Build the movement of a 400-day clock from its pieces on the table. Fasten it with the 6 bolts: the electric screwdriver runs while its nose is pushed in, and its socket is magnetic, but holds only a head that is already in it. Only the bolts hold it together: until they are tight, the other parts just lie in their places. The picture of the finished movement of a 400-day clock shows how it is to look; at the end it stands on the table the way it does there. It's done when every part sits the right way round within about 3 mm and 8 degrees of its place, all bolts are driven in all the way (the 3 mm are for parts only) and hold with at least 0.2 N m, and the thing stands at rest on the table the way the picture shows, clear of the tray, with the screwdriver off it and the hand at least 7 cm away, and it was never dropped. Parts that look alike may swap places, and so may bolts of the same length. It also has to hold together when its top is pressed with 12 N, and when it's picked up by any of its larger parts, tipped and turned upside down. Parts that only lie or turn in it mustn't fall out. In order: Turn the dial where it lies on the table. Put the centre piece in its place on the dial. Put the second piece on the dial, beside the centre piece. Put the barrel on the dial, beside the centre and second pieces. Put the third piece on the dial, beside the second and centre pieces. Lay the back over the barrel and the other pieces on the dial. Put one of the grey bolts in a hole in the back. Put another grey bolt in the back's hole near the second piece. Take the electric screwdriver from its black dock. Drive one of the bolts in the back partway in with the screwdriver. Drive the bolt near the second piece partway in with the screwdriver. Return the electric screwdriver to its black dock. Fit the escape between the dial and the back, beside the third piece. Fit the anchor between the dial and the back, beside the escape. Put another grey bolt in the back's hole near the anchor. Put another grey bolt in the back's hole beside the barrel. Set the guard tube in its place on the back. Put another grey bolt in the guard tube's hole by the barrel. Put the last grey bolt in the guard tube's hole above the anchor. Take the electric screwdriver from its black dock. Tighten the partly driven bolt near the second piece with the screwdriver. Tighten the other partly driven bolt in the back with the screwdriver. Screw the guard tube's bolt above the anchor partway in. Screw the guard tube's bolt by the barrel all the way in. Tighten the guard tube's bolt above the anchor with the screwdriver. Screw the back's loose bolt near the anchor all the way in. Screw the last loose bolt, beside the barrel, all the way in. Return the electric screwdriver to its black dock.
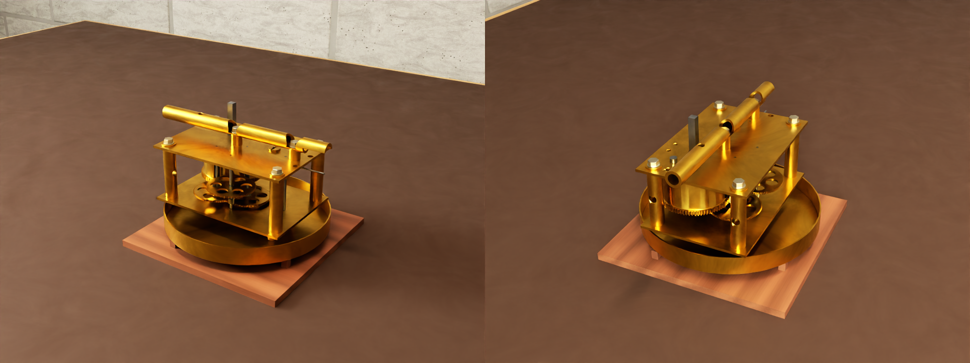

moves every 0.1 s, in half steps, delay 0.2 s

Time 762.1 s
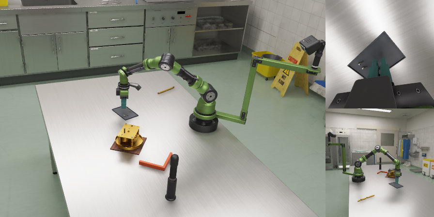C529 R458760706499600500486500599009e517666669

R499486419500502528500
R495482412500504534500
R493480411498508535500
R493478408497510537500
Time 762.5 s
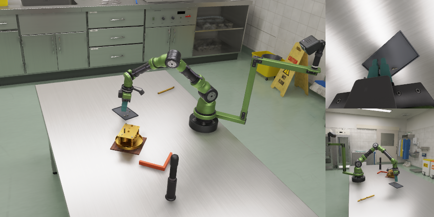C529 R458758693483599500487497599009e525659663

R496476408497512540500
R502474408497514540500
R510472414496518538500
R520472424497520540500
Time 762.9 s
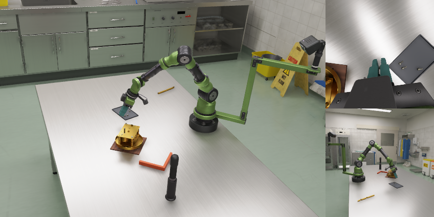C529 R457753673456590501495496600009e539650657

R531470429498522541500
R538466431500524542500
R547462436503522542500
R555460445506520542500e537500466
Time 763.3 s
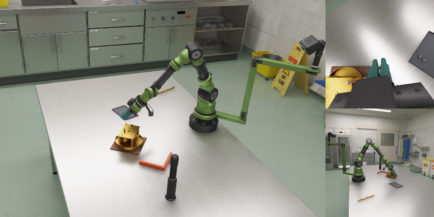C529 R462747656432573508511500599009e549645658

R560458452508518545500
R561458456513514547500
R551468458514508542500
R531486460515504535500
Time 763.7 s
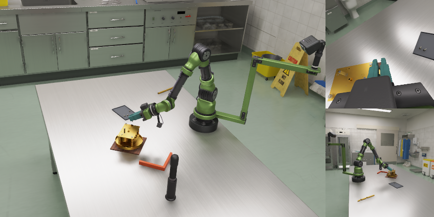C529 R474739643415548521526503597009e558645650

R514506472511502525500
R506522486506500511500
R503524494
R500512497
